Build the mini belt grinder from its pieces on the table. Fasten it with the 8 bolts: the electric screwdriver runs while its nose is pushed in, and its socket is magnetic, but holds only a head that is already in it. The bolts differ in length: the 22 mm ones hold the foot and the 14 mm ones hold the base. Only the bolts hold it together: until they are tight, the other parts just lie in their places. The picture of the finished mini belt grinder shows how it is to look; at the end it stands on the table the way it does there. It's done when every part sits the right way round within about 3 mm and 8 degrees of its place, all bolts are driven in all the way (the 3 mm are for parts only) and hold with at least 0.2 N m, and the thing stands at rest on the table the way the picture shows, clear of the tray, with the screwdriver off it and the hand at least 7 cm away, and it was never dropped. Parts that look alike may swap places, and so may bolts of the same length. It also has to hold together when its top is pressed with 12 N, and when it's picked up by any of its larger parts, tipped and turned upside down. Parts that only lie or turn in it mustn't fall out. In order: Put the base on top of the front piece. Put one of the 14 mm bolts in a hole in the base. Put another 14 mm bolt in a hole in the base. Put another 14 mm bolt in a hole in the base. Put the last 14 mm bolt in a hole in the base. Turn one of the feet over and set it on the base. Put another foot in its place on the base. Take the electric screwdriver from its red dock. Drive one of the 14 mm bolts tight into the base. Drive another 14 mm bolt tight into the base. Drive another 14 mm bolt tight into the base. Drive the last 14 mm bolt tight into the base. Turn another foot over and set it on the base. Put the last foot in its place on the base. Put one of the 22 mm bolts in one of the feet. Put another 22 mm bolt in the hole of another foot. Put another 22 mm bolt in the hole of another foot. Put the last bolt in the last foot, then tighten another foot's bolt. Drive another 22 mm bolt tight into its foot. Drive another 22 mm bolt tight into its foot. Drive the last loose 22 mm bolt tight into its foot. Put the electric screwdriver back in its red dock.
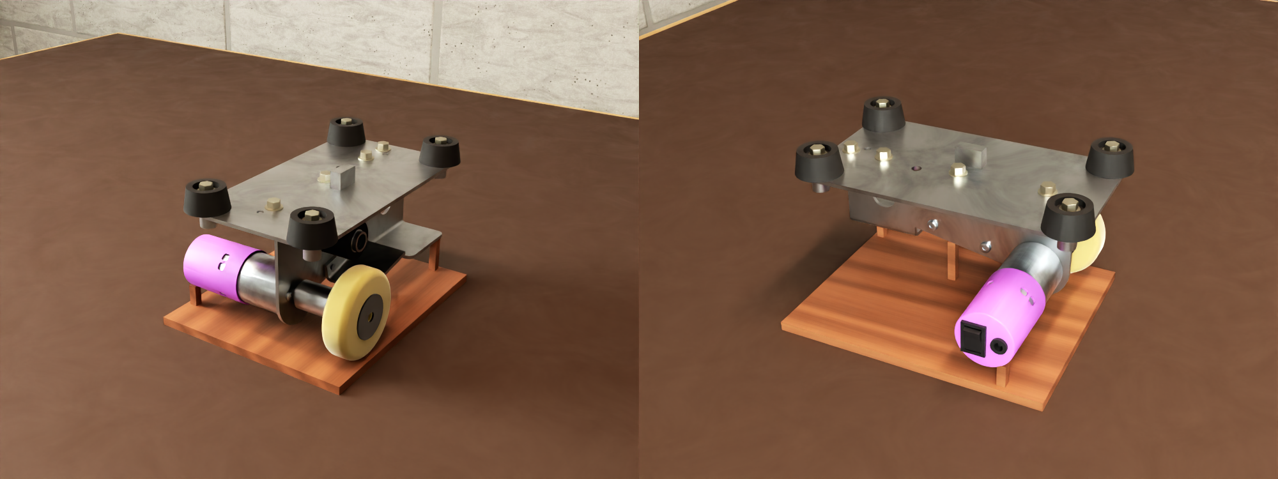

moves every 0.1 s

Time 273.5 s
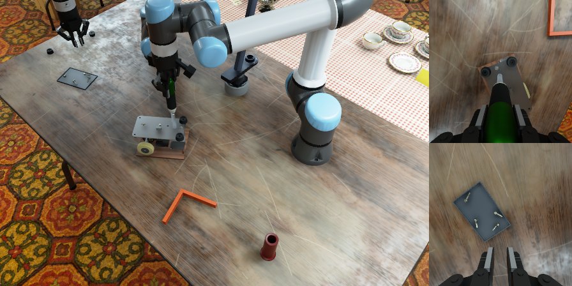C551 R367727562501600500585500553016 L467702466499600500453500412031

hold
hold
hold
hold
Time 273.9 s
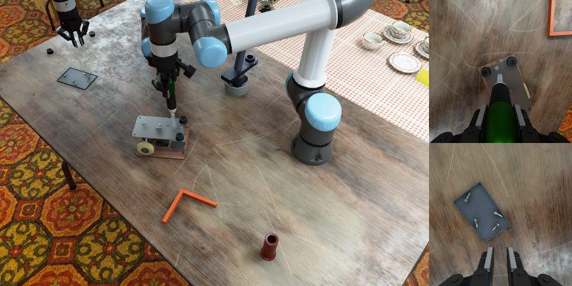C551 R367727562501600500585500553016 L467703466500600500453500412031

hold
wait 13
L500499500
L500492500
L497484500
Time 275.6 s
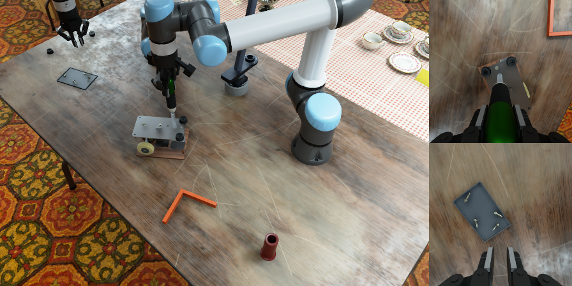C551 R367727562501600500585500553016 L467701466500600500453500412031

L492475501
L481478502
L472487503
L473497502
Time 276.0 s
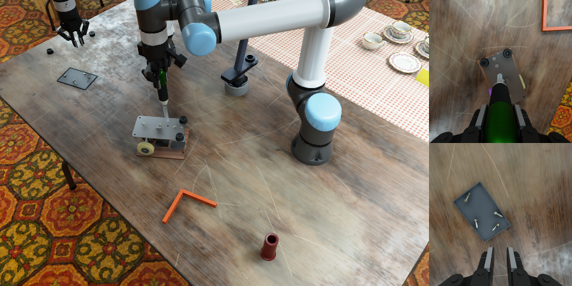C551 R367727562501600500585500553016 L459693467500600500453500412031

L480503502
L490508501
L496508500
L499504500
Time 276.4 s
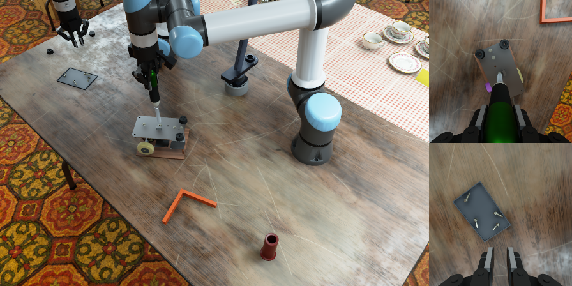C551 R367727562501600500585500553016 L454696467500600500453500412031

hold
hold
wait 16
L500500500
L501502500
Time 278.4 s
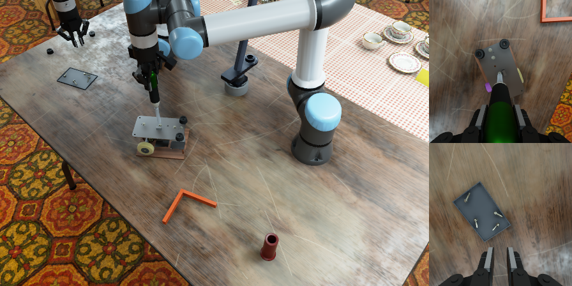C551 R367727562501600500585500553016 L454696468499600500453500412031

L501504500
L501505500
L500504500
L500503500
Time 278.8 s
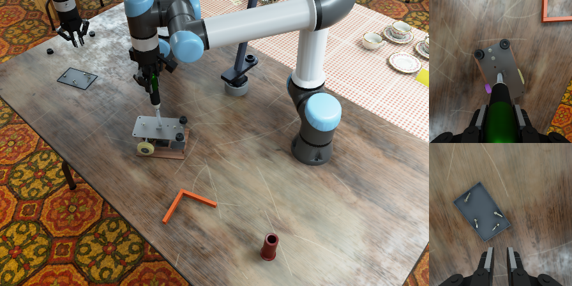C551 R367727562501600500585500553016 L454699468499600500453500412031

L500504500
L500504500
L500504500
L500506500
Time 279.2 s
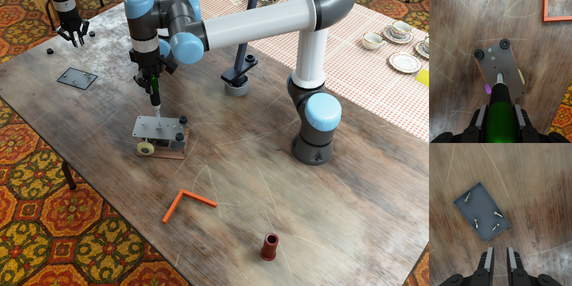C551 R367727562501600500585500553016 L454700468499600500453500412031

L500506500
L500506500
L500506500
hold
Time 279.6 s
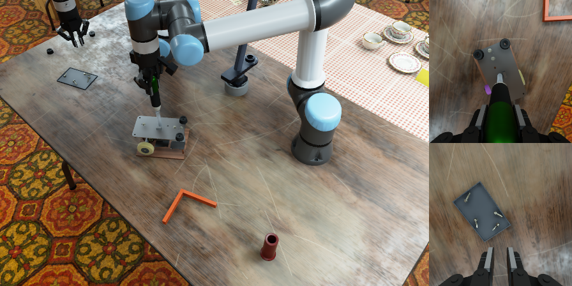C551 R367727562501600500585500553016 L454701468499600500453500412031

L500504500
hold
hold
hold
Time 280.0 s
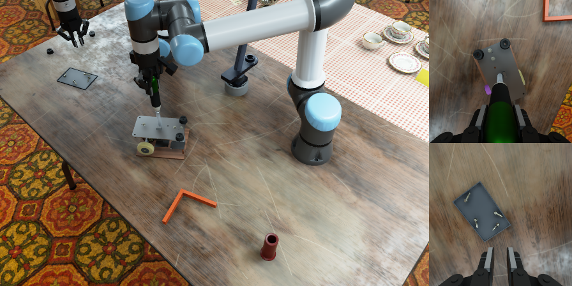C551 R367727562501600500585500553016 L454701468500600500453500412031

L500504500
hold
L500504500
hold
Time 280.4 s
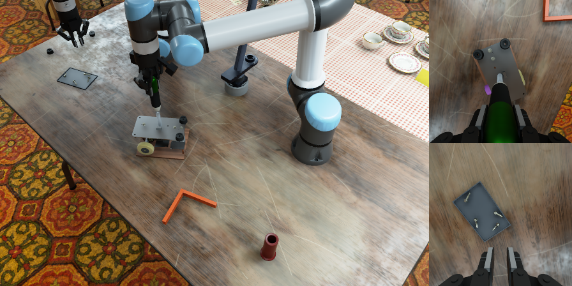C551 R367727562501600500585500553016 L454701468500600500453500412031

L501504500
hold
L500504500
hold
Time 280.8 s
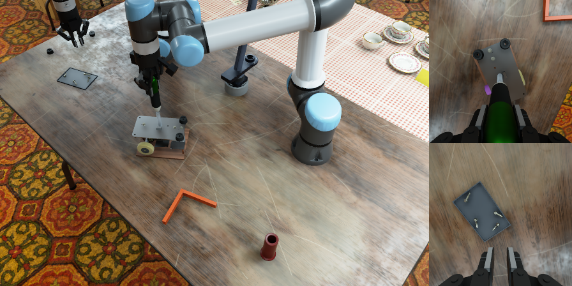C551 R367727562501600500585500553016 L454702468500600500453500412031

L500504500
hold
L500504500
hold
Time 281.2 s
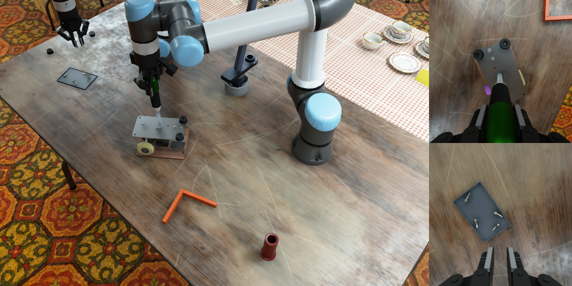C551 R367727562501600500585500553016 L454702468500600500453500412031

L500505500
hold
hold
hold
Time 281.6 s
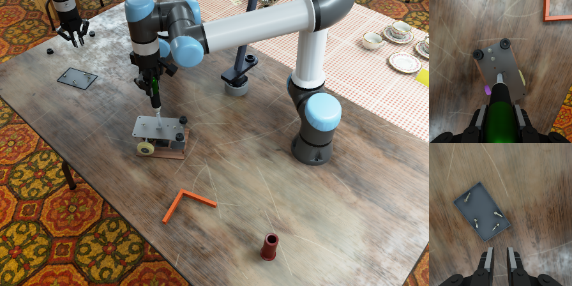C551 R367727562501600500585500553016 L454702468500600500453500412031

L500505500
hold
hold
hold
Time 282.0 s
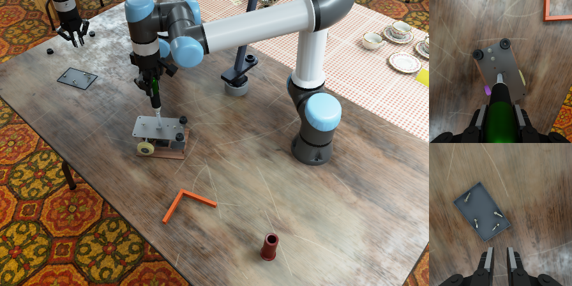C551 R367727562501600500585500553016 L454702468500600500453500412031

L501505500
hold
hold
L500505500
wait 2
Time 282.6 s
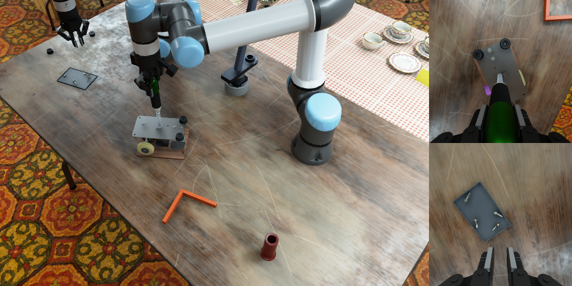C551 R367727562501600500585500553016 L454702468499600500453500412031

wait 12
L500504500
L500499500
L500492500
L497483500
L491475500
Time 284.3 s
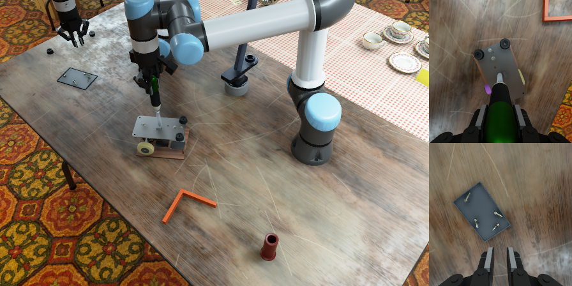C551 R367727562501600500585500553016 L453699468499600500453500412031

L478477502
L469487503
L472498503
L479504502
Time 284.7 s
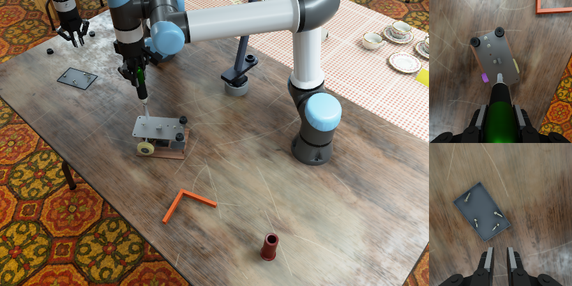C551 R367727562500600500585500553016 L443693469500600500453500412031

L488508501
L496507501
L500504501
hold
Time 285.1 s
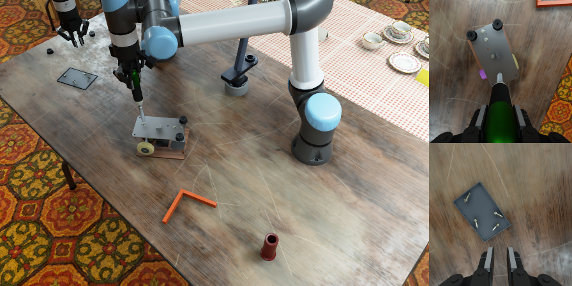C551 R367727562501600500585500553016 L440696469500600500453500412031

hold
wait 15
L499501499
L499504499
L499505500
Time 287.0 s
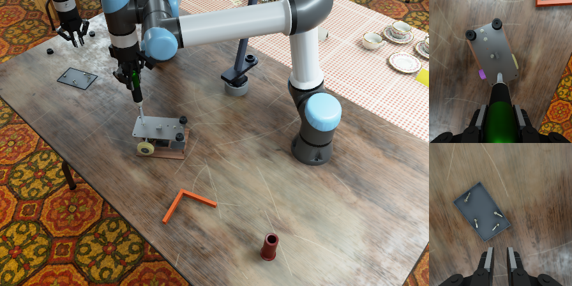C551 R367727562501600500585500553016 L439697469499600500453500412031

L500504501
L500504500
L500503500
L500503500
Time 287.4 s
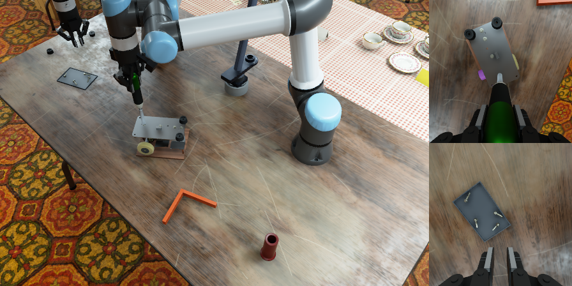C551 R367727562501600500585500553016 L439699469500600500453500412031

L500503500
L500503500
L500503501
L500504501
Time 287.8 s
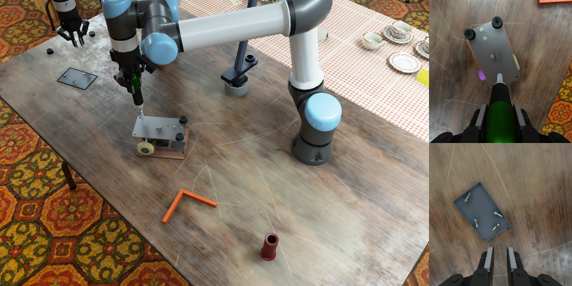C551 R367727562501600500585500553016 L439700469500600500453500412031

L500505500
hold
L500504500
hold
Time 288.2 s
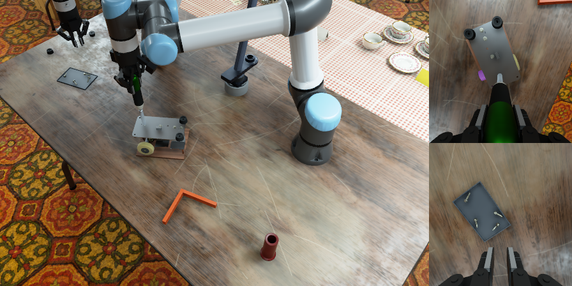C551 R367727562501600500585500553016 L439701469500600500453500412031

L501504500
L501504500
L500504500
L500504500
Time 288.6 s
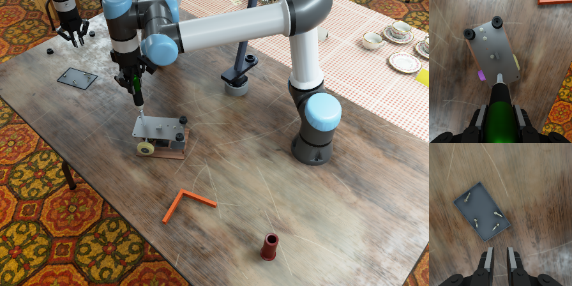C551 R367727562501600500585500553016 L439701469500600500453500412031

hold
L500504500
L500505500
hold
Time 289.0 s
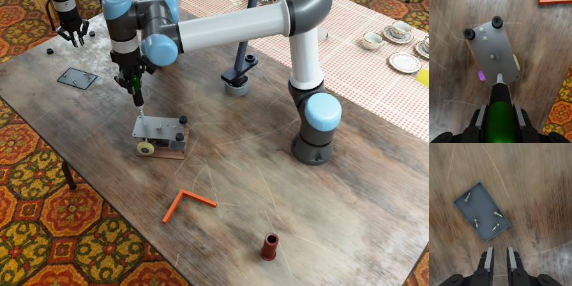C551 R367727562501600500585500553016 L439701469500600500453500412031

hold
L500504500
L500505500
hold
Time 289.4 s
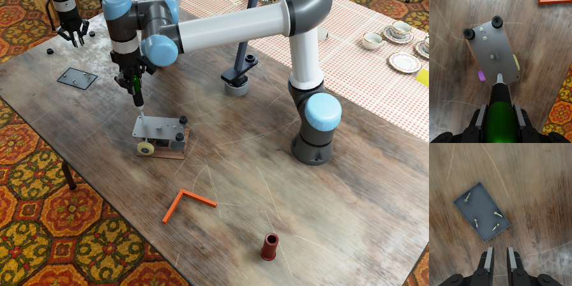C551 R367727562501600500585500553016 L439702469500600500453500412031

hold
hold
L500505500
hold
